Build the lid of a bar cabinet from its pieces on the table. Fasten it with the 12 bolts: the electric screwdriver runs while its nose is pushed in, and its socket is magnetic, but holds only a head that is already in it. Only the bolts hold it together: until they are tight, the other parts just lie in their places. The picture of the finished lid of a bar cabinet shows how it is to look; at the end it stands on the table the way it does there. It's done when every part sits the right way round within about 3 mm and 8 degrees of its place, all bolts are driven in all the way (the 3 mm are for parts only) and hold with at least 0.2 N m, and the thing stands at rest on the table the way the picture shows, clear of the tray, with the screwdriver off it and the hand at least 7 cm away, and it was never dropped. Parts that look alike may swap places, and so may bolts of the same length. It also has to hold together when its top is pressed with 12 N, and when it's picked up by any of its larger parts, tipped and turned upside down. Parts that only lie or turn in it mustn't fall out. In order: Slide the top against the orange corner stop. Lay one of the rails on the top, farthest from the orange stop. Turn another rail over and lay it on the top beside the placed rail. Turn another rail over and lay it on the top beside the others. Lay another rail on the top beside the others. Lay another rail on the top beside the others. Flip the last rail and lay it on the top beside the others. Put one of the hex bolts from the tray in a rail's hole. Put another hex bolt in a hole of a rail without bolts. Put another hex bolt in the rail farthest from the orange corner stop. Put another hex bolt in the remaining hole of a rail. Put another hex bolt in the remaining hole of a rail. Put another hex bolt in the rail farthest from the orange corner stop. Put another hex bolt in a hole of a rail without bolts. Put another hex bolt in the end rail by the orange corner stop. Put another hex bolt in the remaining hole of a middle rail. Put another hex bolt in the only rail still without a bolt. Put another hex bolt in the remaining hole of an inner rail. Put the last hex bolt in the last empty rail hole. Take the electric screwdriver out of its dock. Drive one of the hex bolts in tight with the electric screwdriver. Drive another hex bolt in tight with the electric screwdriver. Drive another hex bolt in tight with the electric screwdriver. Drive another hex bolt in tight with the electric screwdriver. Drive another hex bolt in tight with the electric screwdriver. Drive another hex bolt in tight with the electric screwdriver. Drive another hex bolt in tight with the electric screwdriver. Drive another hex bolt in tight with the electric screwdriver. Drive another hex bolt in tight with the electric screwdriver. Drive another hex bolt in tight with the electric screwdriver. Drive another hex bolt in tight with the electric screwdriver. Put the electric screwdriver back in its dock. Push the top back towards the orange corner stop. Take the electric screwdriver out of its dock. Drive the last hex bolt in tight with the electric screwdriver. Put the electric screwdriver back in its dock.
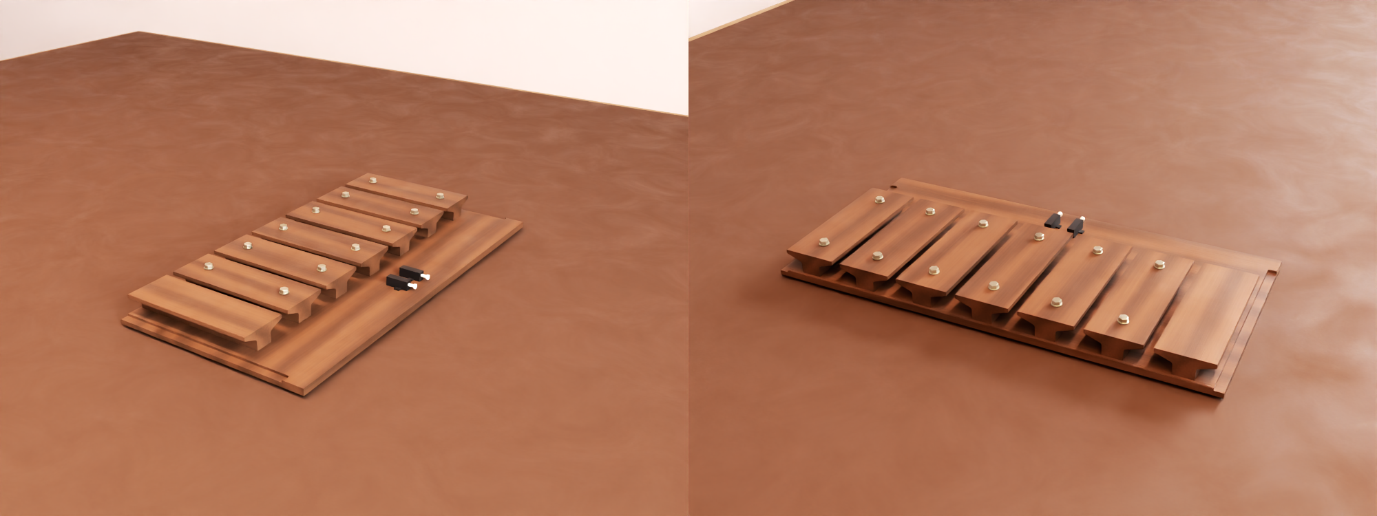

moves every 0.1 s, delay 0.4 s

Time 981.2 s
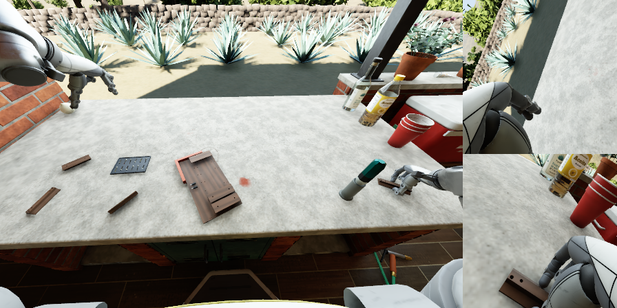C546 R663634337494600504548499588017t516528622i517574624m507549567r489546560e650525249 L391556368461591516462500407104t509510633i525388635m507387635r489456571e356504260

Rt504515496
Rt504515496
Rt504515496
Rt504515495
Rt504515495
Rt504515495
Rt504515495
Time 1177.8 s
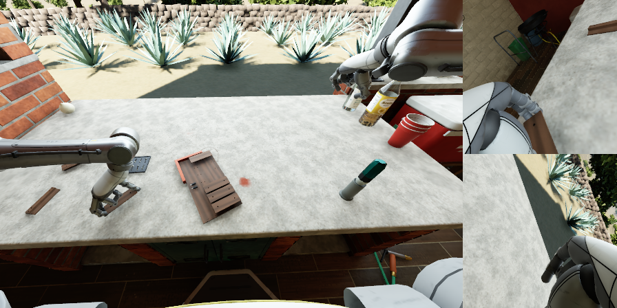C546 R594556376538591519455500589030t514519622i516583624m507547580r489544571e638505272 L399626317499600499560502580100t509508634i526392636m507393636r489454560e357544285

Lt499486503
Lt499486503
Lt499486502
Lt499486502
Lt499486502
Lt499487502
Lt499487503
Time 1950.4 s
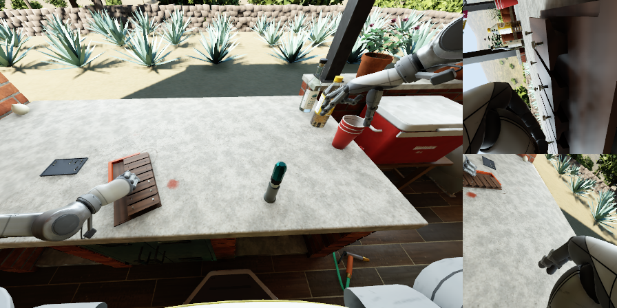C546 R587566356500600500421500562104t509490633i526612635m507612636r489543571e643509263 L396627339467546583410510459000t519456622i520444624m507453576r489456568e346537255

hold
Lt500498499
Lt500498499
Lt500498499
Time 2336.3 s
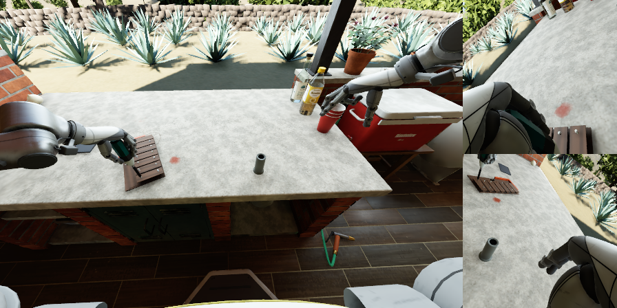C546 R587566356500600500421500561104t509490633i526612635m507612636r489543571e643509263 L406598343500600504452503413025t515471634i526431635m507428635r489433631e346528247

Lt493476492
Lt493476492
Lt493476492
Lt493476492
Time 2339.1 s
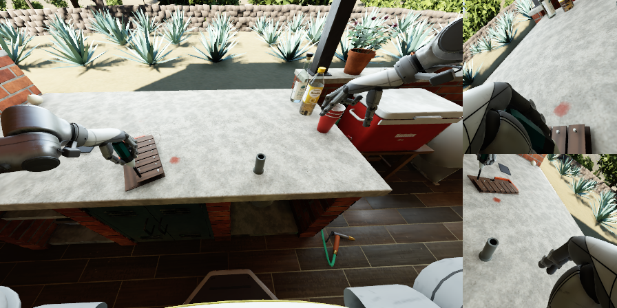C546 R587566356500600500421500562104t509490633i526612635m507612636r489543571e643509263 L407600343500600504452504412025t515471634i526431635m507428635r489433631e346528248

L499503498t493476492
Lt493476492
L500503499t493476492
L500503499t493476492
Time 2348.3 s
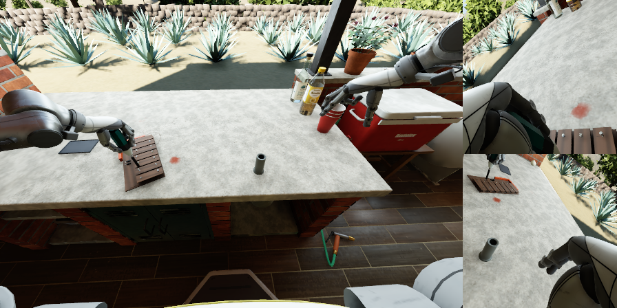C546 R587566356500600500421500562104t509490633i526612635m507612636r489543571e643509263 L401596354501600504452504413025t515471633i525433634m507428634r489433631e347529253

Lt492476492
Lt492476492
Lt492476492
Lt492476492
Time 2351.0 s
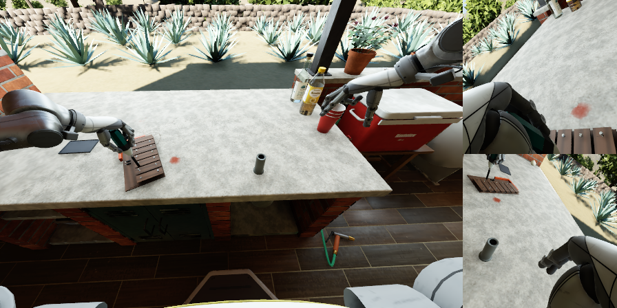C546 R587566356500600500421500562104t509490633i526612635m507612636r489543571e643509263 L401596354501600504452504413025t515471633i525433634m507428634r489433631e347529253

Lt491476492
Lt491476492
Lt491476492
Lt491476492
Lt491476492
Lt491476492
Lt491476492
Lt491476492
Lt491476492
Lt491476492
Lt491476492
Lt491476492
Lt491476492
Lt491476492
Lt491476492
Lt491476492
Lt491476492
Lt491476492
Lt491476492
Lt491476492
Lt491476492
Lt491476492
Lt491476492
Lt491476492
Lt491476492
Lt491476492
Lt491476492
Lt491476492
Lt491476492
Lt491476492
Lt491476492
Lt491476492
Lt491476492
Lt491476492
Lt491476492
Lt491476492
Lt491476492
Lt491476492
Lt491476492
L500498498t491476492
L501500496500501501500t491476492
L502502494500501502500t491476492
L502502495500500502500t491476492
L501502496500500502500t491476492
L501502497t491476492
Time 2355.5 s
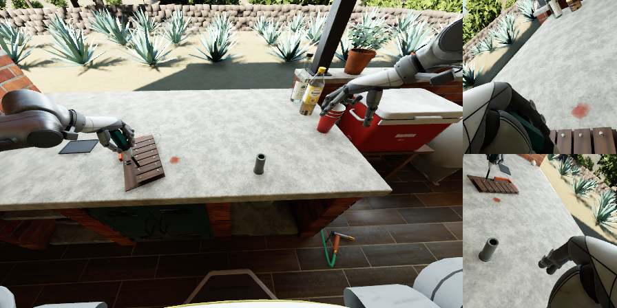C546 R587566356500600500421500562104t509490633i526612635m507612636r489543571e643509263 L401596354501600504452504413025t515471633i525433634m507428634r489433631e347529253

L500501498t491476492
L500500499t491476492
Lt491476492
L501499499t491476492
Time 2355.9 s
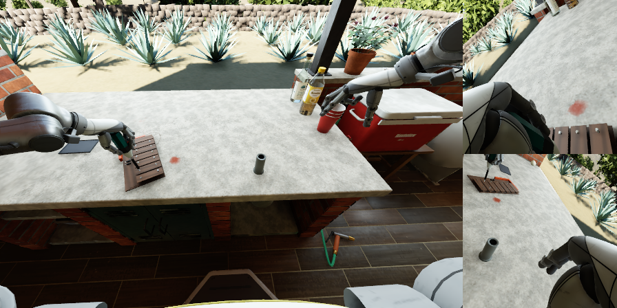C546 R587566356500600500421500562104t509490633i526612635m507612636r489543571e643509263 L401597352499600504451503413025t515471633i525433634m507428634r489433631e347529253

Lt491476492
Lt491476492
Lt491476492
Lt491476492
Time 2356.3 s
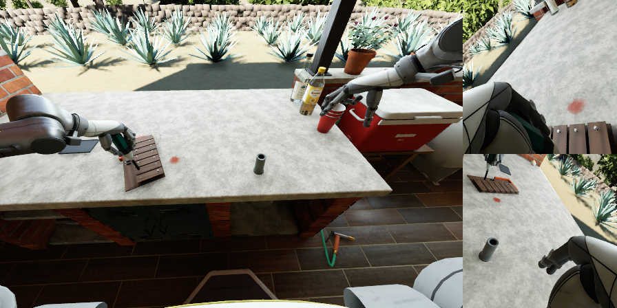C546 R587566356500600500421500562104t509490633i526612635m507612636r489543571e643509263 L401599352498600504451503413025t515471633i525433634m507428634r489433631e347530253

Lt491476492
Lt491476492
Lt491476492
Lt491476492
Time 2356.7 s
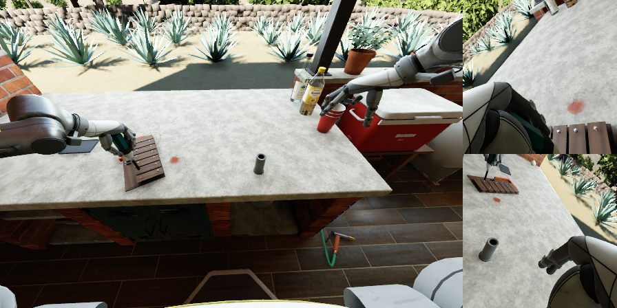C546 R587566356500600500421500562104t509490633i526612635m507612636r489543571e643509263 L401599352498600504451503413025t515471633i525433634m507428634r489433631e347530253

Lt491476492
Lt491476492
Lt491476492
Lt491476492
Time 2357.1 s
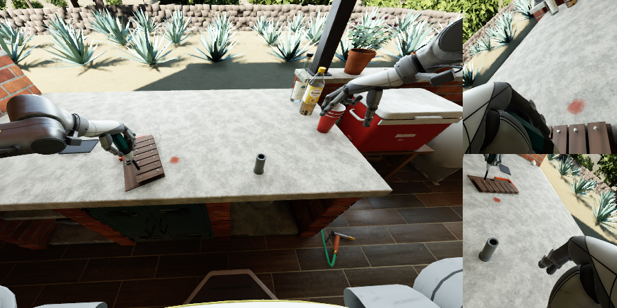C546 R587566356500600500421500562104t509490633i526612635m507612636r489543571e643509263 L401599352498600504451503413025t515471633i525433634m507428634r489433631e347530253

Lt491476492
Lt491476492
Lt491476492
Lt491476492
Lt491476492
L500499499t491476492
L500501499t491476492
L500502499t491476492
L501503499t491476492
L500504499t491476492
Lt491476492
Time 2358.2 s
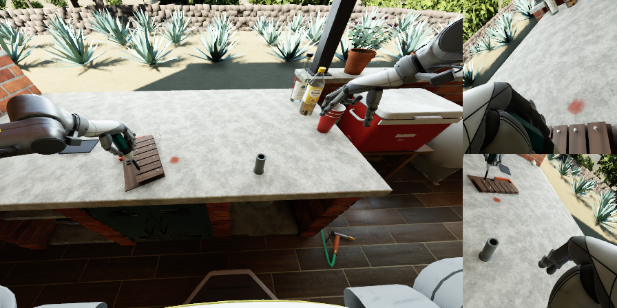C546 R587566356500600500421500562104t509490633i526612635m507612636r489543571e643509263 L401599352498600504451503413025t515471633i525433634m507428634r489433631e347530253

L499504499t491476492
Lt491476492m500512496
L500504498t491476492
L499504498t491476492
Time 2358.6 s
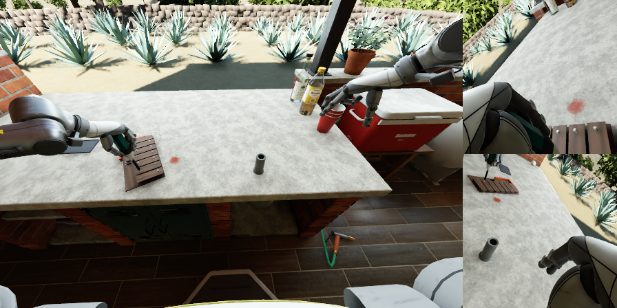C546 R587566356500600500421500562104t509490633i526612635m507612636r489543571e643509263 L401600352498600504451503413025t515471633i525433634m507428634r489433631e347530254

Lt491476492
L499505499t491476492
Lt491476492
L500504498t491476492
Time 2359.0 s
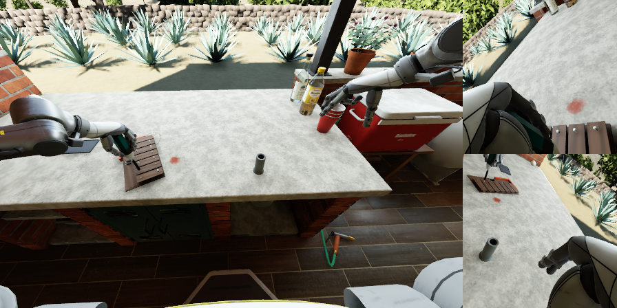C546 R587566356500600500421500562104t509490633i526612635m507612636r489543571e643509263 L401600352498600505451503413025t515471633i525433634m507428634r489433631e346531254

Lt491476492
Lt491476492
Lt491476492
Lt491476492
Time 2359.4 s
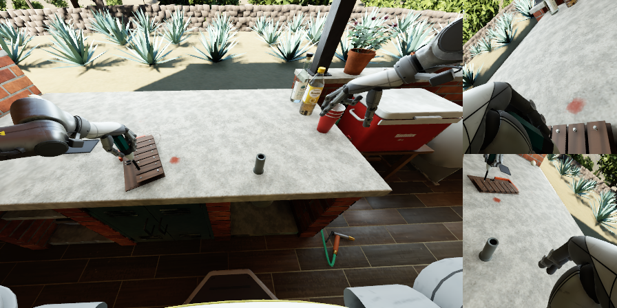C546 R587566356500600500421500562104t509490633i526612635m507612636r489543571e643509263 L401600353498600505451503413025t515471633i525433634m507428634r489433631e346531254

Lt491476492
Lt491476492
Lt491476492
Lt491476492
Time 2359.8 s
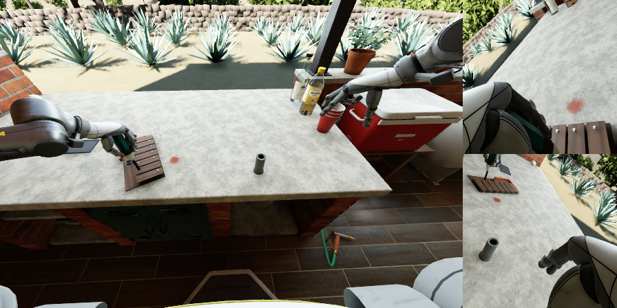C546 R587566356500600500421500562104t509490633i526612635m507612636r489543571e643509263 L401600352498600505451503413025t515471633i525433634m507428634r489433631e346531254

L499504498t491476492
L499505499t491476492
Lt491476492
Lt491476492
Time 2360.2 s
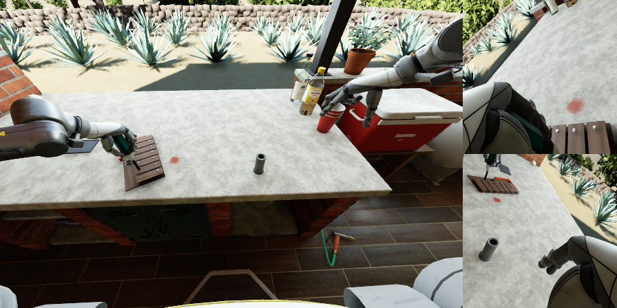C546 R587566356500600500421500561104t509490633i526612635m507612636r489543571e643509263 L401600352498600505451503413025t515471633i525433634m507428634r489433631e346531254

Lt491476492
Lt491476492
Lt491476492
L499505498t491476492
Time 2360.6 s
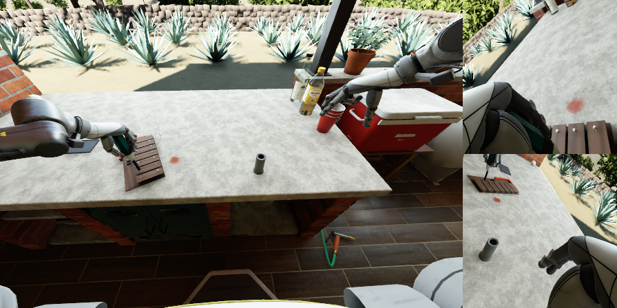C546 R587566356500600500421500562104t509490633i526612635m507612636r489543571e643509263 L401601353498600505451503413025t515471633i525433634m507428634r489433631e346531254

Lt491476492
Lt491476492
Lt491476492
Lt491476492
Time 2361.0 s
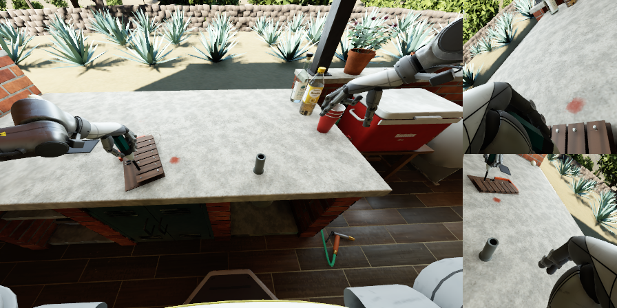C546 R587566356500600500421500562104t509490633i526612635m507612636r489543571e643509263 L401601353498600505451503413025t515471633i525433634m507428634r489433631e346531254

L500505498t491476492
Lt491476492
Lt491476492
Lt491476492
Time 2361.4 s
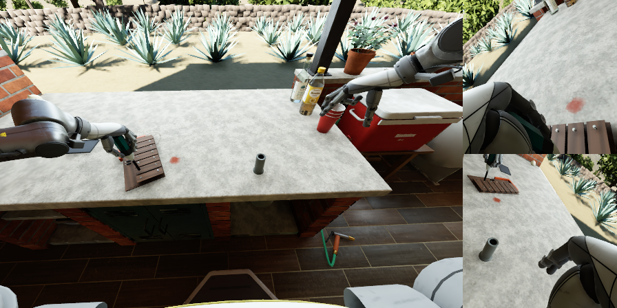C546 R587566356500600500421500562104t509490633i526612635m507612636r489543571e643509263 L401601353498600505451503413025t515471633i525433634m507428634r489433631e346531254

L499505499t491476492
Lt491476492
Lt491476492
L499505498t491476492
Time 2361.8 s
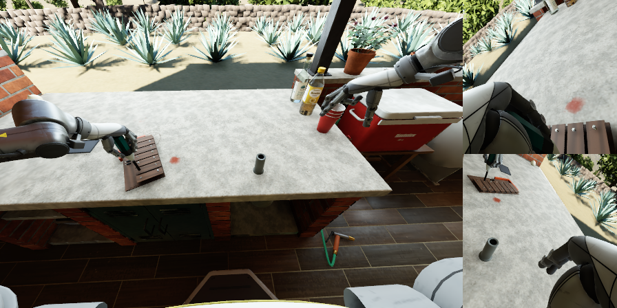C546 R587566356500600500421500562104t509490633i526612635m507612636r489543571e643509263 L401601352498600505451503413025t515471633i525433634m507428634r489433631e346531254

Lt491476492
Lt491476492
Lt491476492
Lt491476492
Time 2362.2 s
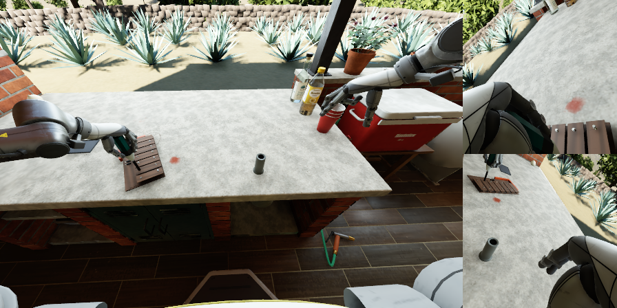C546 R587566356500600500421500562104t509490633i526612635m507612636r489543571e643509263 L401601353498600505451503413025t515471633i525433634m507428634r489433631e346531254

Lt491476492
Lt491476492
Lt491476492
Lt491476492
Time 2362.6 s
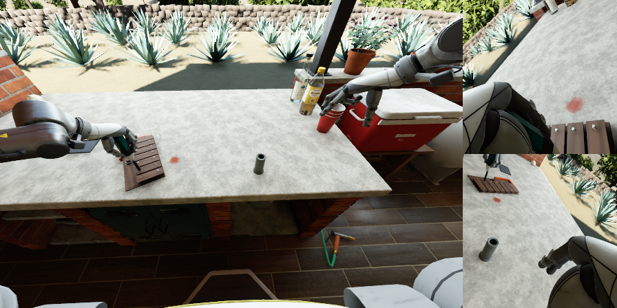C546 R587566356500600500421500562104t509490633i526612635m507612636r489543571e643509263 L401602353498600505451503413025t515471633i525433634m507428634r489433631e346531254

Lt491476492
Lt491476492
Lt491476492
Lt491476492
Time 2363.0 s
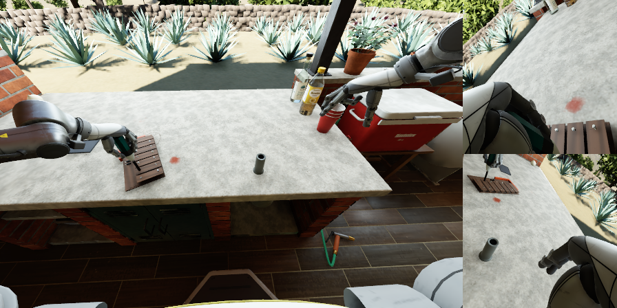C546 R587566356500600500421500561104t509490633i526612635m507612636r489543571e643509263 L401602352498600505451503413025t515471633i525433634m507428634r489433631e346531254

Lt491477493
Lt491477493
Lt491477492
Lt491477492
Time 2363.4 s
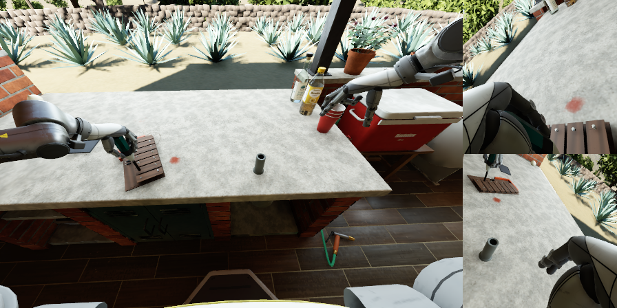C546 R587566356500600500421500562104t509490633i526612635m507612636r489543571e643509263 L401602352498600505451503413025t515471633i525432635m507428634r489433631e346531254

Lt491477492
Lt491477492
L499502499t491477493
L499499498t491477493
L497498501498500499500t491477493
L496499506494500497500t491476492
L494500512489500496500t491476492e504501522
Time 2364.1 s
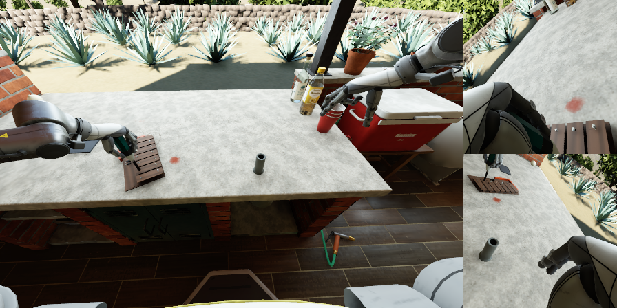C546 R587566356500600500421500562104t509490633i526612635m507612636r489543571e643509263 L401602352498600505451503413025t515471633i525433634m507428634r489433631e346531254

L492500516486500494500t491476492
L492502518484500493500t491476492
L492504519484500493500t491476492
L493504517486500494500t491476492
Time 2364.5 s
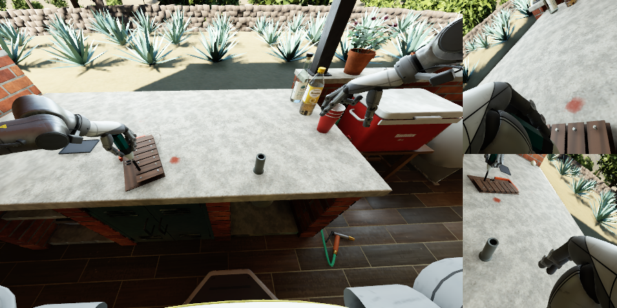C546 R587566356500600500421500562104t509490633i526612635m507612636r489543571e643509263 L401601354500600501451501413025t515471633i525433634m507428634r489433631e347531256

L494503512489500495500t491476492
L497500505493500497500t491477493
L499496500t491477493
L501490497503500502500t491477493
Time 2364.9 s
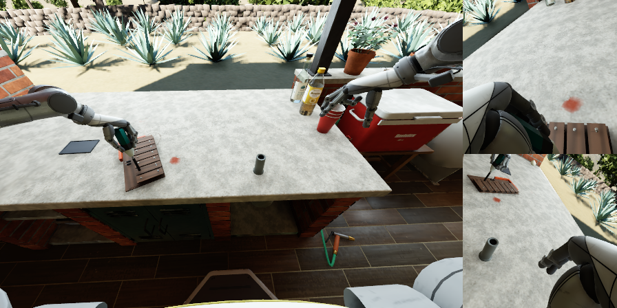C546 R587566356500600500421500562104t509490633i526612635m507612636r489543571e643509263 L397602361512596475450484415025t515471633i525433634m507428634r489433631e350535269

L502484495509500505500t491477492
L502482496512499506500t491477492
L501484499513499506500t491477492m500513494
L499489502513500505500t491477492
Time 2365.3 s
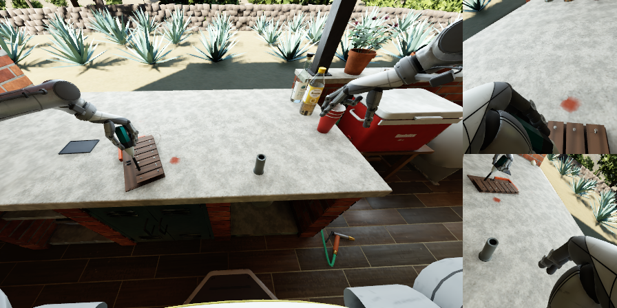C546 R587566356500600500421500562104t509490633i526612635m507612636r489543571e643509262 L396602363516593467449479417025t515471633i525433634m507428635r489433631e353537275

L498495503513500505500t491477492
L499499500513500506500t491477493m499513495
L502500495512500506500t492477493
L503499494509500504500t492477492
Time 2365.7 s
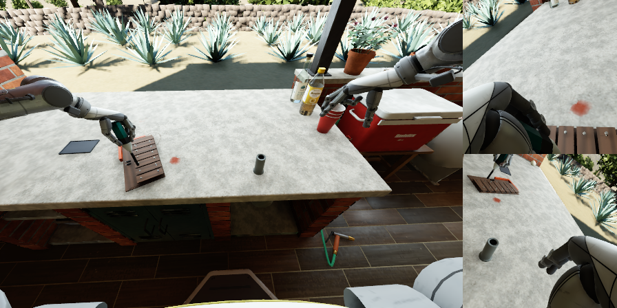C546 R587566356500600500421500561104t509490633i526612635m507612636r489543571e643509263 L396596363507598484451490414025t515471633i525433634m508427635r489433631e350533269

Lt492477492
Lt492477492
L500499499t492477493
Lt492477493
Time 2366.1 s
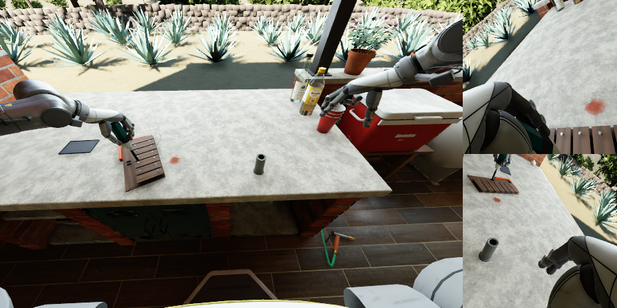C546 R587566356500600500421500561104t509490633i526612635m507612636r489543571e643509263 L396596364499600502451501413025t515471633i525433634m508427635r489433631e348532262

Lt492477493
Lt492477492
Lt492477492
Lt492477492
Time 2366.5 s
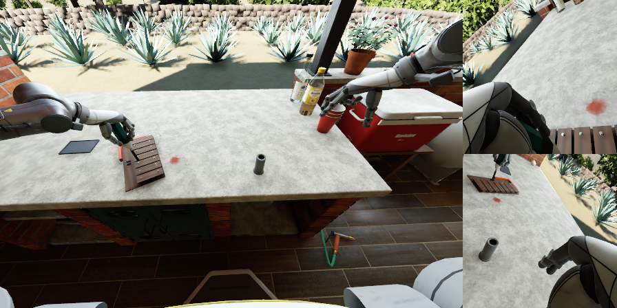C546 R587566356500600500421500562104t509490633i526612635m507612636r489543571e643509263 L396597364498600504451502413025t515471633i525433634m508427635r489433631e348532261

Lt492477492
L500498499501500500500t492477492
Lt492477493
Lt492477493
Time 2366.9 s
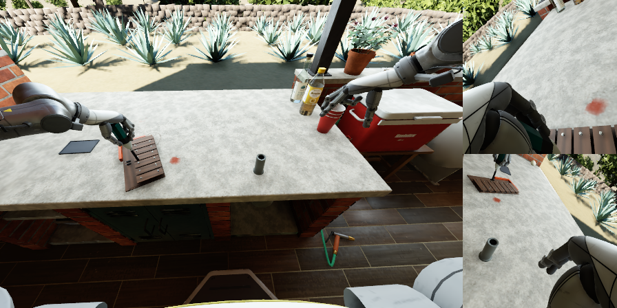C546 R587566356500600500421500562104t509490633i526612635m507612636r489543571e643509263 L396597364498600504451502413025t515471633i525433634m508427635r489433631e348532261

Lt492477492
Lt492477492
Lt492477492
Lt492477492
Lt492477492
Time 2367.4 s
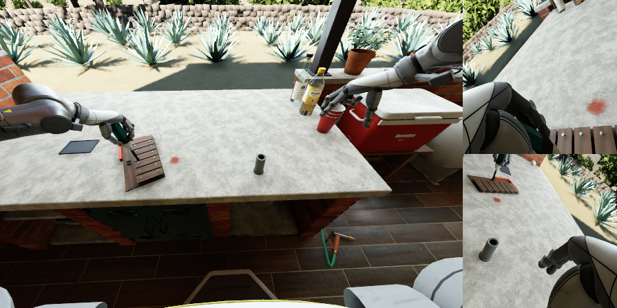C546 R587566356500600500421500561104t509490633i526612635m507612636r489543571e643509263 L396597364498600504451503413025t515471633i525433634m508427635r489433631e348532260

Lt492477492
Lt492477493
Lt492477493
Lt492477492
Lt492477492i499508497
Lt492477492
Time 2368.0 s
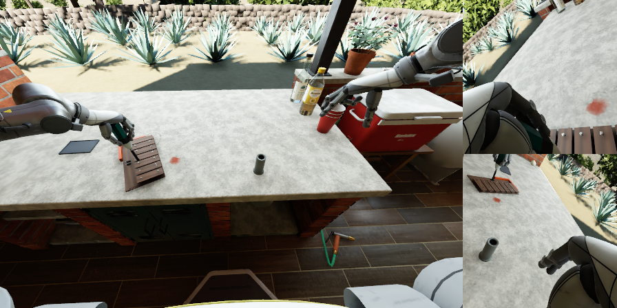C546 R587566356500600500421500562104t509490633i526612635m507612636r489543571e643509263 L396597364498600504451503413025t515471633i525433634m508427635r489433631e348532260

Lt492477493
Lt492477492i498507498
Lt492477492
Lt492477492m499513494
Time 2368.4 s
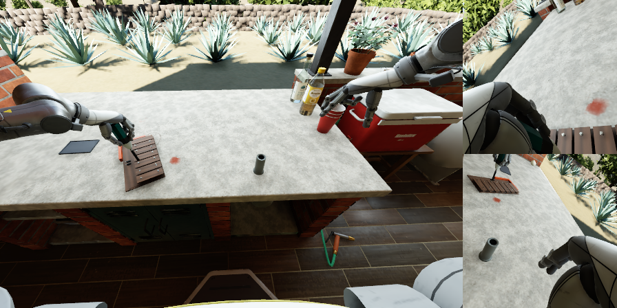C546 R587566356500600500421500562104t509490633i526612635m507612636r489543571e643509263 L396597364498600504451503413025t515471633i526433634m508427635r489433631e348532260

Lt492477492
Lt492477492
Lt492477493
Lt492477493
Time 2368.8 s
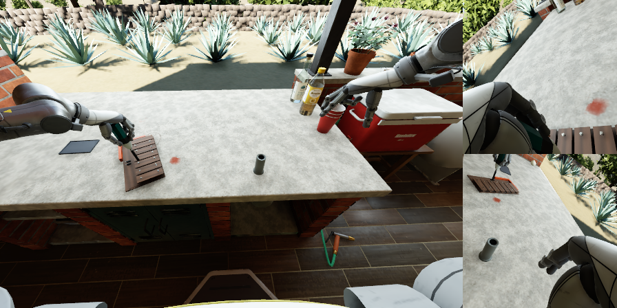C546 R587566356500600500421500562104t509490633i526612635m507612636r489543571e643509263 L396597364498600504451503413025t515471633i525433634m508427635r489433631e348532260

Lt492477493
Lt492477493
Lt492477492
Lt492477492
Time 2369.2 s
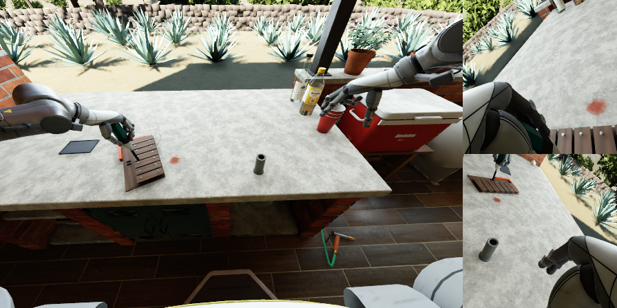C546 R587566356500600500421500562104t509490633i526612635m507612636r489543571e643509263 L396597364498600504451503413025t515471633i525433634m508427634r489433631e348532260

Lt492477492
Lt492477492
Lt492477493
Lt492477493
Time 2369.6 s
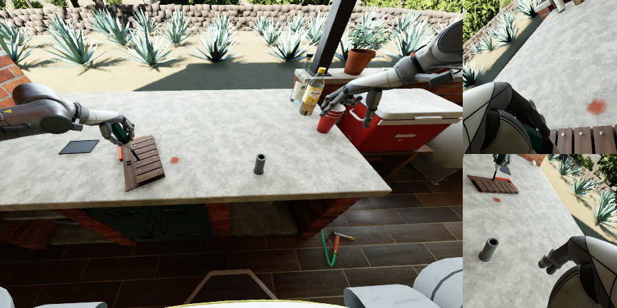C546 R587566356500600500421500562104t509490633i526612635m507612636r489543571e643509263 L396597364498600504451503413025t515471634i525433634m508427634r489433631e348532260

Lt492477493
Lt492476492
Lt492476492
Lt492476492
Lt492477492
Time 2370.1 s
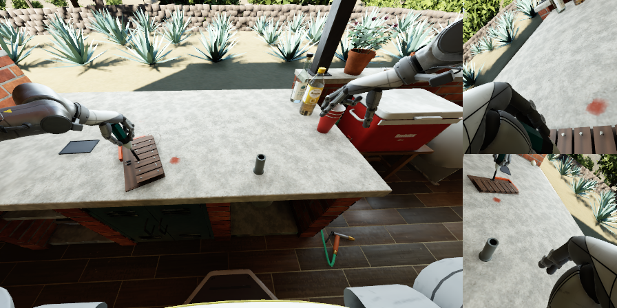C546 R587566356500600500421500562104t509490633i526612635m507612636r489543571e643509263 L396597364498600504451503413025t515471634i525433634m508428634r489433631e348532260

Lt492477492
Lt492477492
Lt492477492
Lt492477492
Lt492477492
Lt492477492
Lt492477493
Lt492477493
Lt492477492
Lt493476492
Lt493476492
